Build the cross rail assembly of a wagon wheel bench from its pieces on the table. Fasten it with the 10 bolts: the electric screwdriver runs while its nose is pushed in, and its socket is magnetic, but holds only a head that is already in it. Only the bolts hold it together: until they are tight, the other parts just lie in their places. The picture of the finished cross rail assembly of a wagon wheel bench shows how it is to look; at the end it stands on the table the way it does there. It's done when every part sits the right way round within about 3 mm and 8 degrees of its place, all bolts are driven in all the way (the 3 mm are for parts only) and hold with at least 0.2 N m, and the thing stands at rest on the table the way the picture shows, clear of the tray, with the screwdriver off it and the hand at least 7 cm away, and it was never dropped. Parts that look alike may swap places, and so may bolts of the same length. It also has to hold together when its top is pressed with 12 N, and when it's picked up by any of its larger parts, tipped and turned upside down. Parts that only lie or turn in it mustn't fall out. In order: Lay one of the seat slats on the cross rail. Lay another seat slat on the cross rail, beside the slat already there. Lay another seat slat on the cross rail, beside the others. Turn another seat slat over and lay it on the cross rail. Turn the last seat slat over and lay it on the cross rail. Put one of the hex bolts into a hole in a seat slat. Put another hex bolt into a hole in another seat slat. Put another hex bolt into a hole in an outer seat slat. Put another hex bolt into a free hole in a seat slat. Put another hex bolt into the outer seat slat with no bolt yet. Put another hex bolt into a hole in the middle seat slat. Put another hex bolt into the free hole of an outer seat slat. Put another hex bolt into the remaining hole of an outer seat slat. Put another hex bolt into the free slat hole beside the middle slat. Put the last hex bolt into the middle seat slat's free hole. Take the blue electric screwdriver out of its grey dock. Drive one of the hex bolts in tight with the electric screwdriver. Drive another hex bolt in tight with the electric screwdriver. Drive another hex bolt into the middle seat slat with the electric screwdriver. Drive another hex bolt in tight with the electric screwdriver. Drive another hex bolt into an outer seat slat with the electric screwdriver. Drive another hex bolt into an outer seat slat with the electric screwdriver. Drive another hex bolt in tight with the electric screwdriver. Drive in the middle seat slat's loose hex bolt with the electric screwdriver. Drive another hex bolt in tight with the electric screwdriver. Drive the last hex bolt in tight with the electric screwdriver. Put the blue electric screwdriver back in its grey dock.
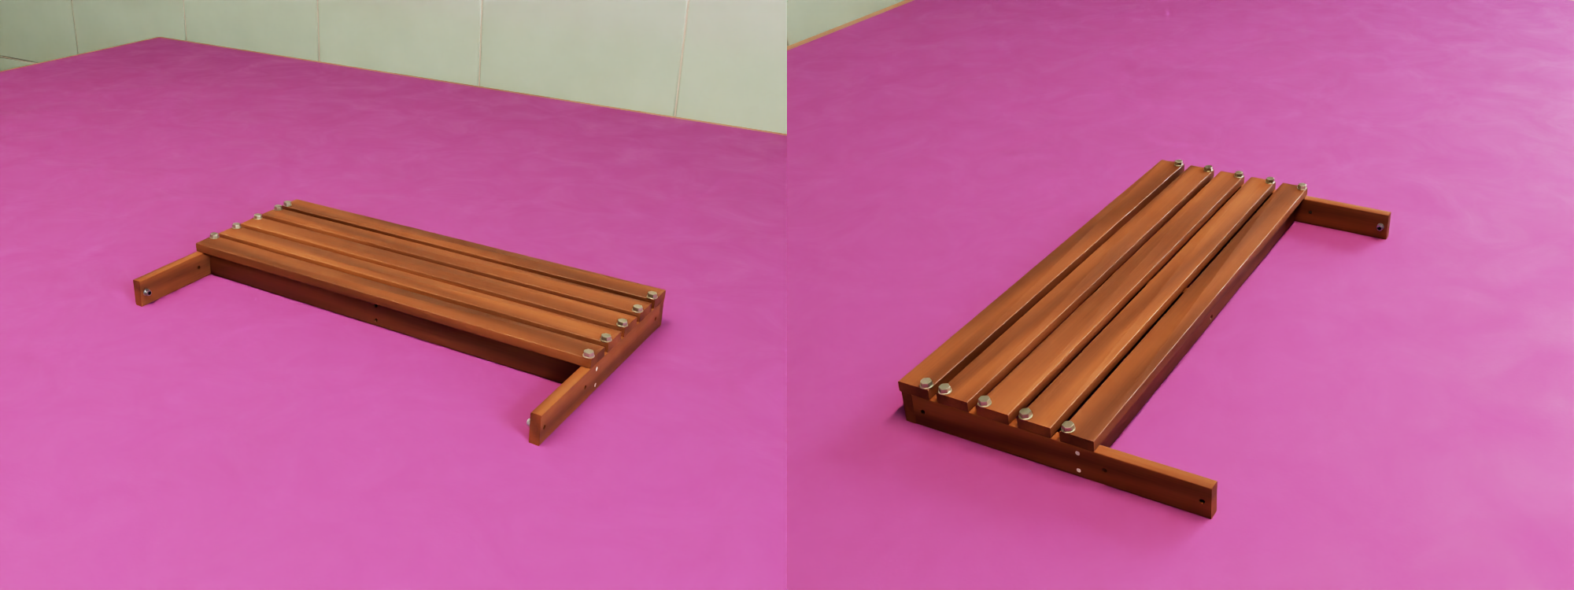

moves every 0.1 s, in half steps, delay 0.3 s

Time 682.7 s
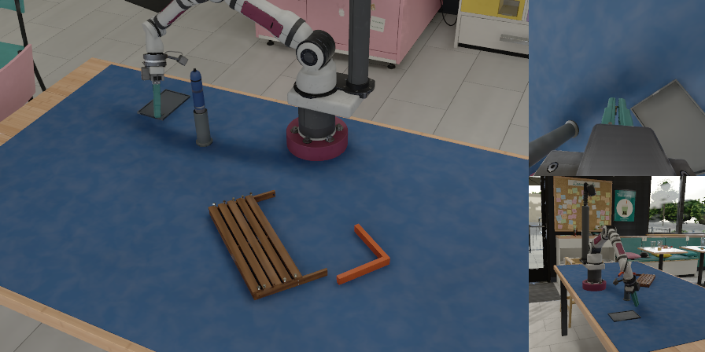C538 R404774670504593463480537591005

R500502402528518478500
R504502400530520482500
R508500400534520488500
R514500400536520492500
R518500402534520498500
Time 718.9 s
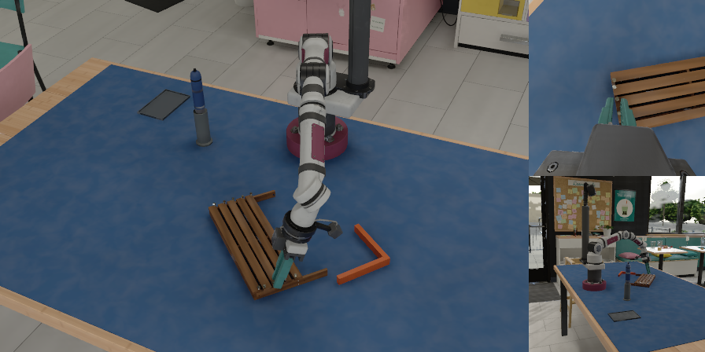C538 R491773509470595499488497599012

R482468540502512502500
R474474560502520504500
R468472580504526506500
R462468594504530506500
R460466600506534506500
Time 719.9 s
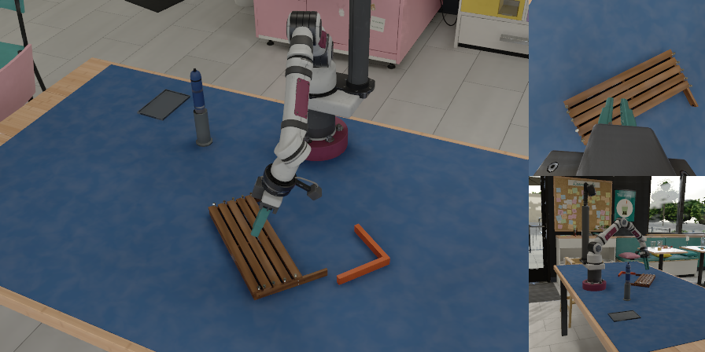C538 R478756540466593513523495597012

R462466602506534506500
R464464602506534506500
R464464604508534506500
R464466604508534506500
R464464602506534508500
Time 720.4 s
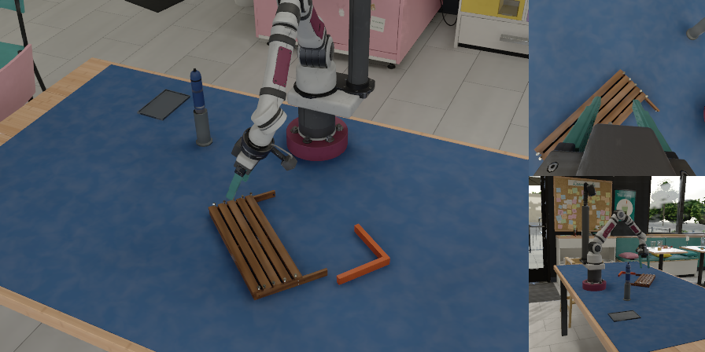C538 R467747566467591526551494586056

R466464602506532508500
R468464604508532506500
R470464604508534506500
R470464602506534506500
R470462602506534508500
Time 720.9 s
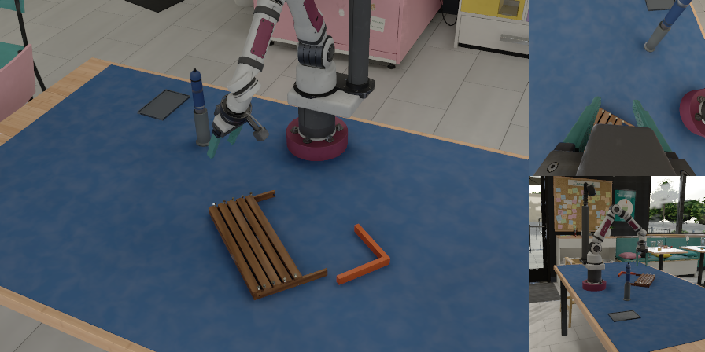C538 R457737596473588539576494565056

R468462600508534508500
R470464602508534506500
R472464600508534506500
R472466596508532506500
R476476582506526506500
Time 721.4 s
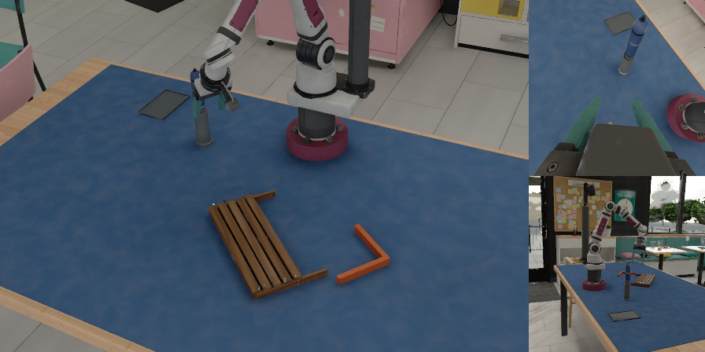C538 R449729620481586548591497541056

R480490568506520506500
R486508550504512504500
R492520536
R494520524
R496516514
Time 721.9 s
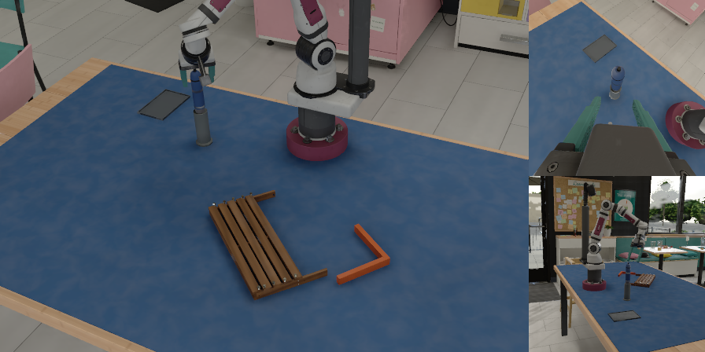C538 R443723642490583554598500518056

hold
hold
hold
hold
hold
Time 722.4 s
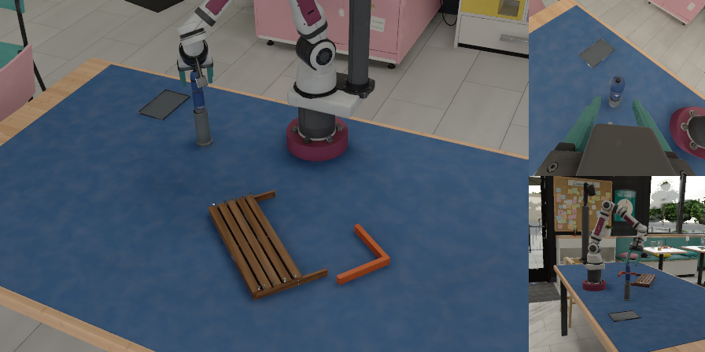C538 R442727646490583555598500518056

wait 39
R500508506502500500500
R498518514
R496536526
R494552536
R494558540
R494558540500500500500
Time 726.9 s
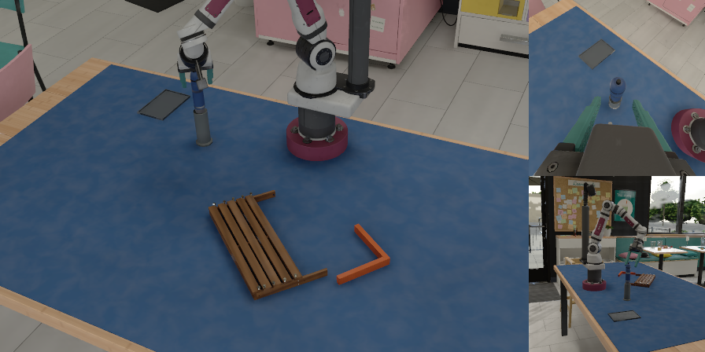C538 R441731649490582556598500517056

R494548534
R496536524
R498522514
R498508506500500502460
R500502502500500500460
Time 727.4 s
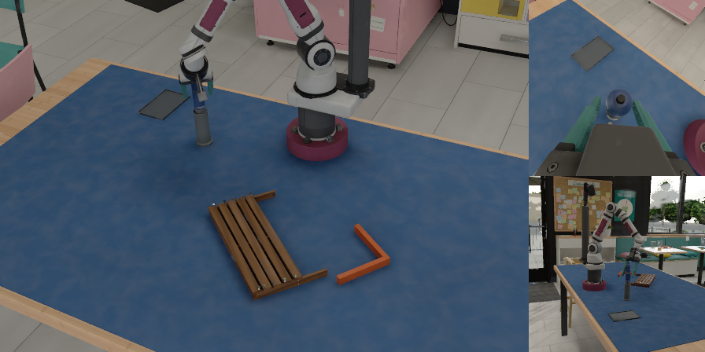C538 R440745659491582556599499517056

R500500500500500500460
R500500500500500500460
hold
hold
hold
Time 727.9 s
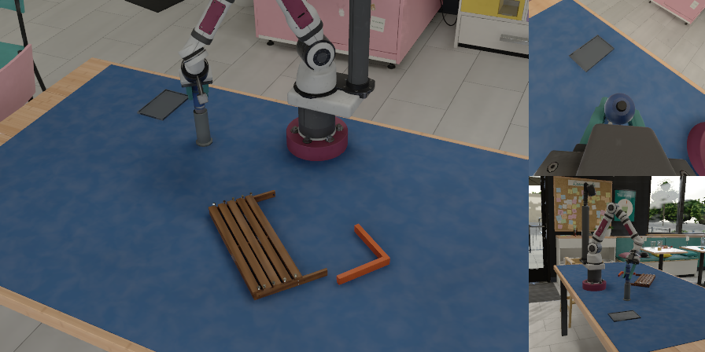C538 R439746660490582556599500517030

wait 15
R500498500
R500490500
R500478500
R500454500
R500432500
R500418500
R500414500
R500416500
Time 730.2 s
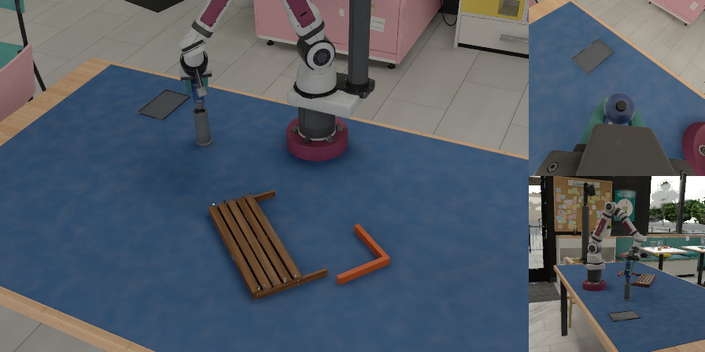C538 R439737659490583555598500517030

R500420500
R502438494502496500500
R504460484502492500500
R512486462502484500500
R520506438500474500500
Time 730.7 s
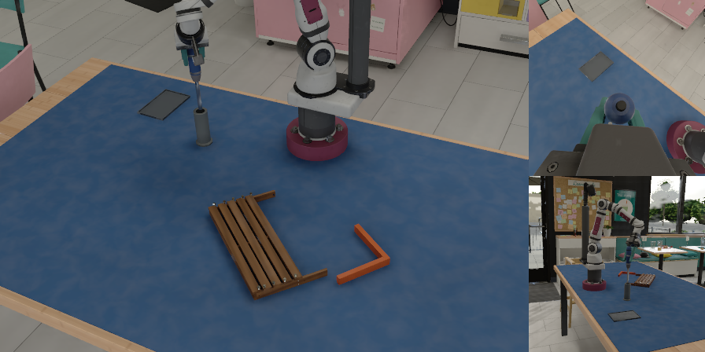C538 R440715658489583555598500519030

R530516420500466500500
R536520408498462500500
R540524402498460498500
R542526400498458498500
R542526400498458498500
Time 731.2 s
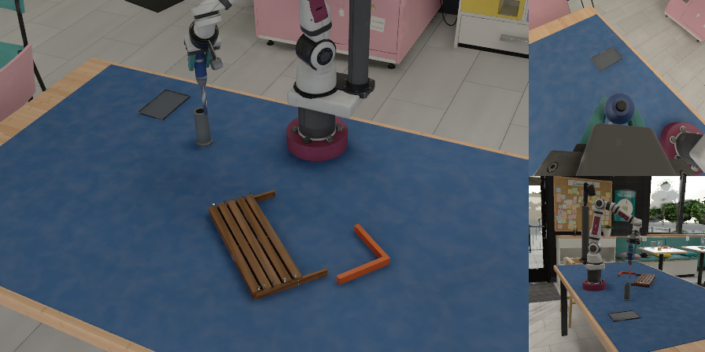C538 R447718639473581552589501545030

R540524398496458496500
R540524398496460496500
R542524396498460498500
R542524396498458498500
R540524398498458496500
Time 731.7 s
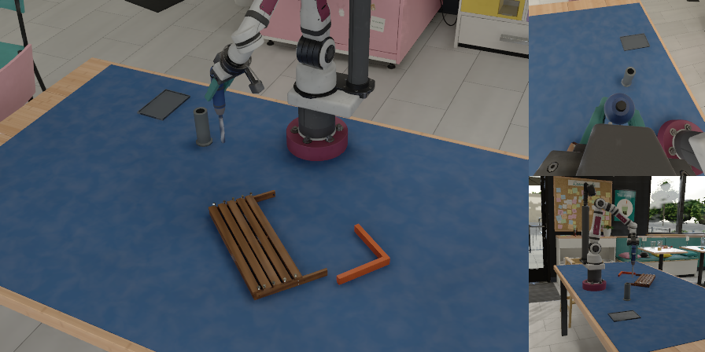C538 R457723615458582540569500573030

R538526408498460496500
R534526424498466498500
R524530448498476498500
R514534470498486498500
R508530486
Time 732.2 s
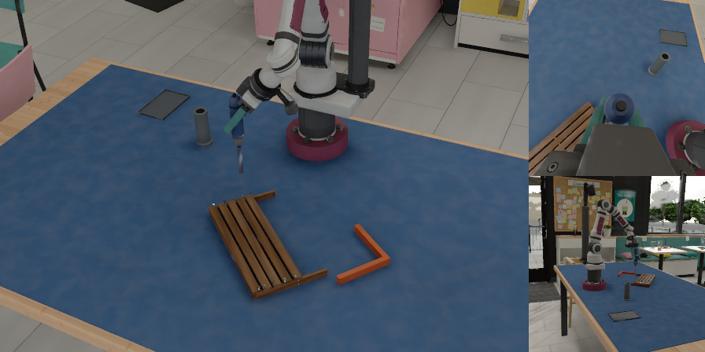C538 R469731589447582522537500593030

R504522494
hold
R500502500
hold
hold
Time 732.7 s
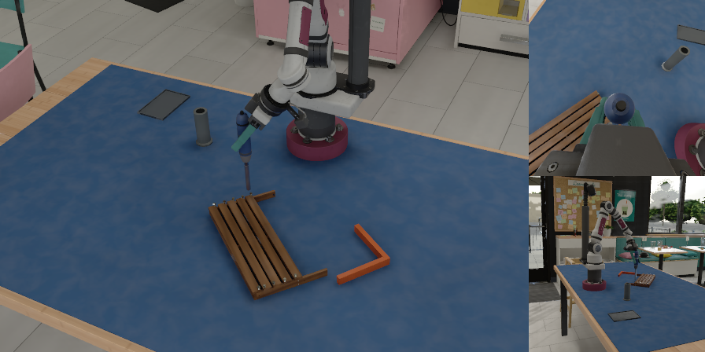C538 R470736587446582519534500594030

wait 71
R504502500
R510508500
R508508500
R504504500
R502502500
R500504500
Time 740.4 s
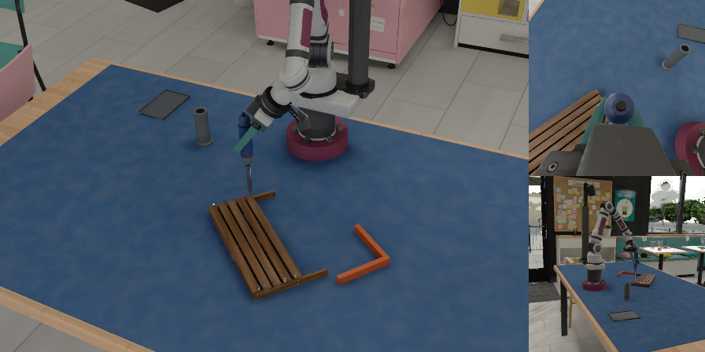C538 R471738587446582519534500594030

R500504500
R500504500
hold
R500504500
hold
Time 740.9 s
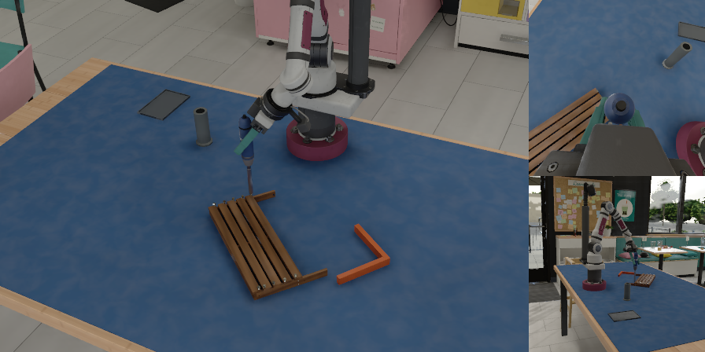C538 R471739587446582519534500594030

hold
hold
hold
hold
hold
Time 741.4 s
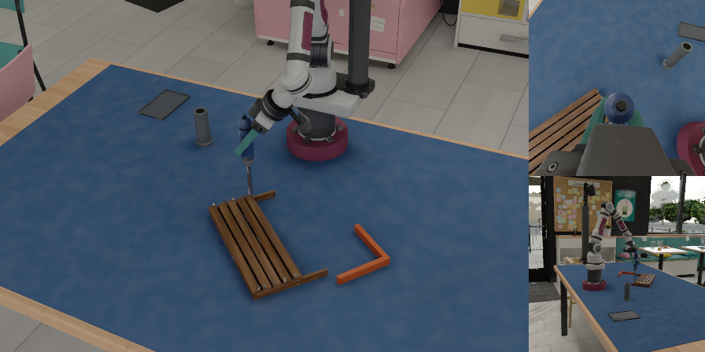C538 R471739587446582519534500594030

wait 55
R502502502500508498500
R502502504500522498500
R502502504500532500500
R504502504500536500500
R504504506500536500500
R504504504500534498500
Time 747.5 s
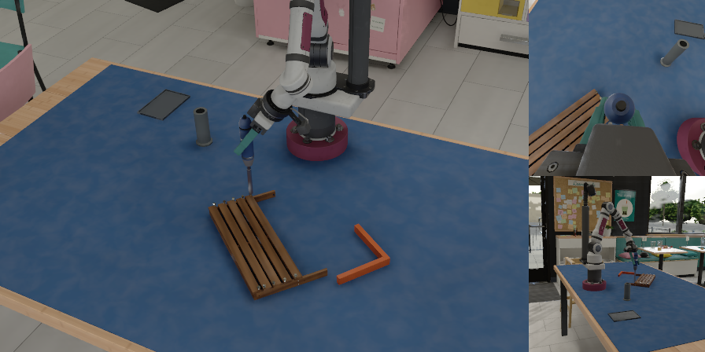C538 R471739587449582525543500590030

R504502504500534498500
R504502504500536500500
R504502504500536500500
R504502504500536500500
R504502504500534500500
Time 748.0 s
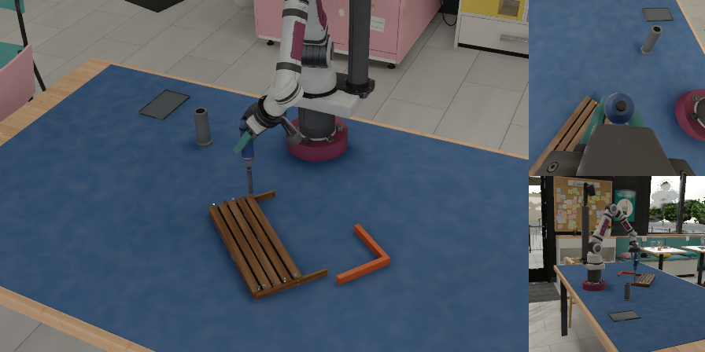C538 R472739588460582541572500569030

R506502504500534500500
R504502502498524500500
hold
R500502500500504498500
R500502500500502498500
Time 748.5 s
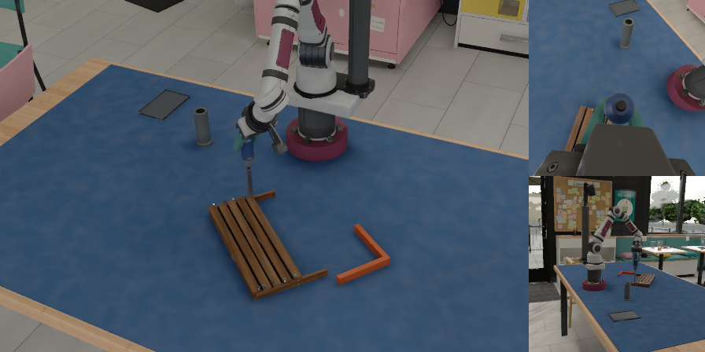C538 R473739589473582551588500547030

hold
hold
hold
hold
hold
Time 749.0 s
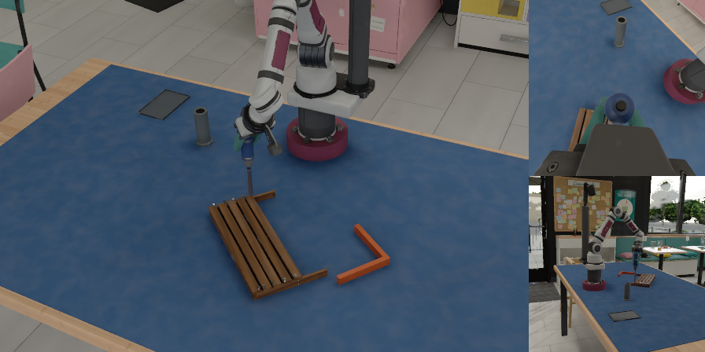C538 R473739589475582551590500545030

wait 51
R500498500
R500494500
R498490504
R496488508
R496490508
hold
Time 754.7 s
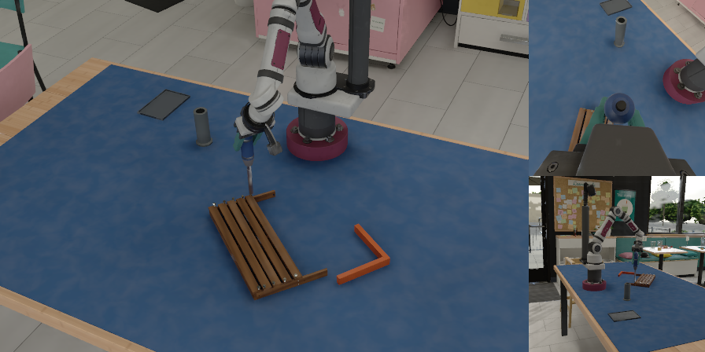C538 R473738589475582551590500545030

hold
R500500498
hold
hold
hold
R500498500
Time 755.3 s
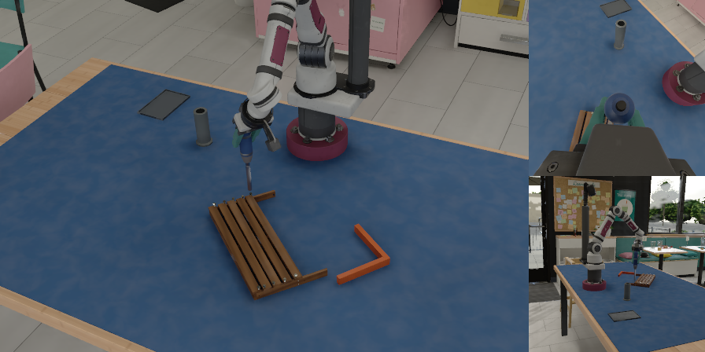C538 R473737590475582551590500545030

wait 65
R502500496
R502504492
R502504494
R502504498
hold
R500502500
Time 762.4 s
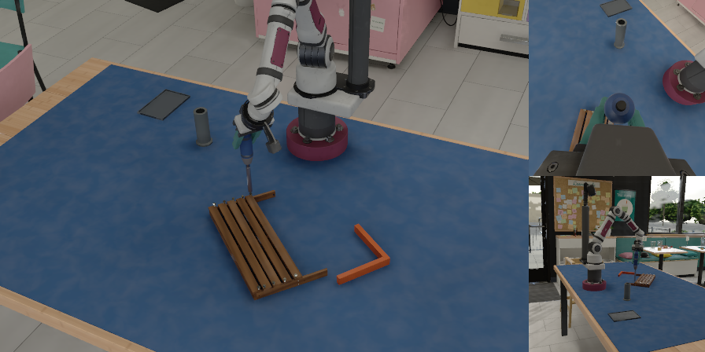C538 R473738589475582551590500544030

R500504500
R500504500
R500502500
R500502500
R500504500
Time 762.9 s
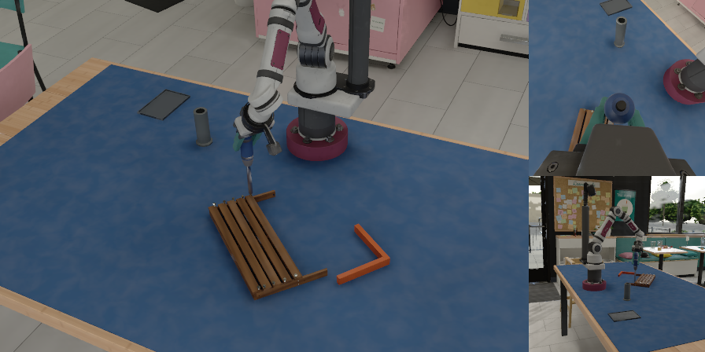C538 R473739589475582551590500545030

hold
hold
hold
hold
hold
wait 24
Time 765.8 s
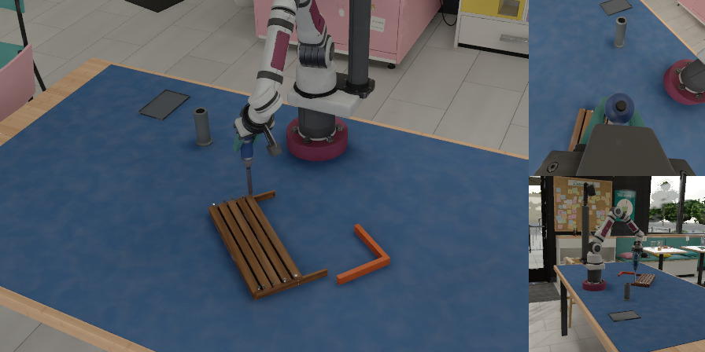C538 R473739589475582551590500545030

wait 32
R500502500500490500500
R498502498500476500500
R496502496500468500500
R496502496500466498500
R496500496498466498500
R496502498498466500500
R496502496500466500500
R496500496500466500500
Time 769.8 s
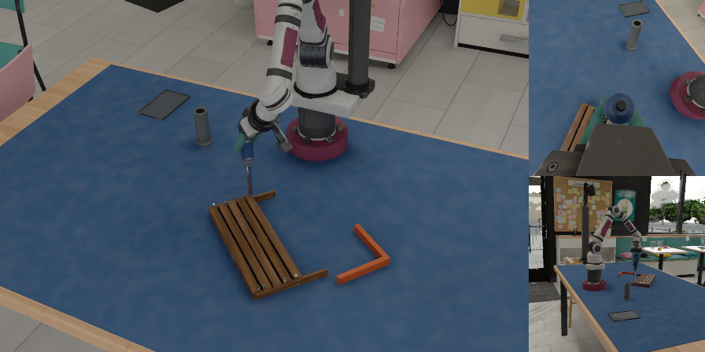C538 R472739588463582544576500564030

R498500496500466500500
R498502496500466500500
R498502496500466498500
R498502496502464498500
R498500496502474500500
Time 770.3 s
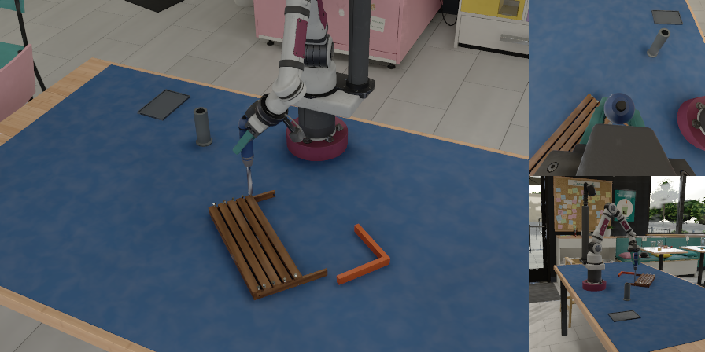C538 R472739587451582530553501585030

hold
hold
R500502500500500500500
hold
hold
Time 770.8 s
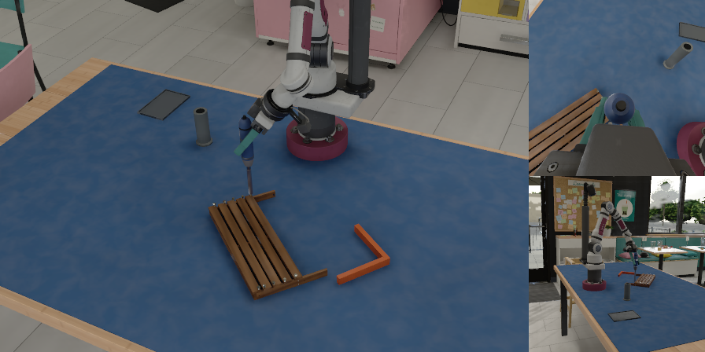C538 R471739586446582519533500594030

hold
hold
hold
hold
hold
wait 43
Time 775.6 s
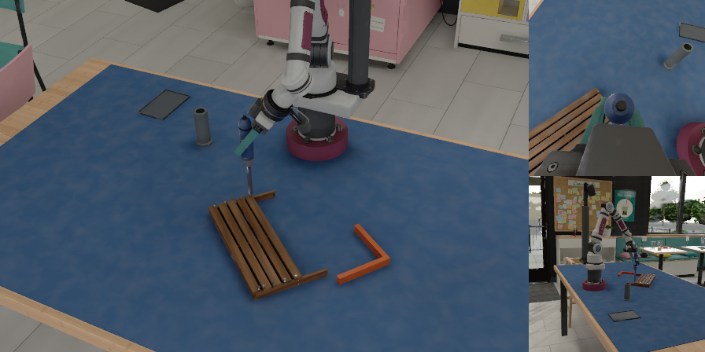C538 R471739586446582519533500594030

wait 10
R500498500
R500494500
R498490500
R494488502
R494490504
R496494502
hold
